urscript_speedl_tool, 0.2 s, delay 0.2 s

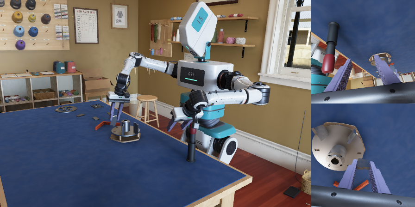R -239 485 1448, -22 96 14, -88 -14 -45, 33. L 107 414 1116, -25 71 66, -93 0 -36, 62. Base. Camera 622, 1 26 97, 100 -3 0

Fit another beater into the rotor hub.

speedl(in_tool([0.002, -0.001, 0.024, 0.00, 0.00, 0.00]), a=5) # right
rq_move(211) # right
speedl(in_tool([0.000, 0.000, 0.000, 0.00, 0.00, 0.00]), a=5) # left
rq_move(131) # left
set_base([0.000, 0.000, 0.00])
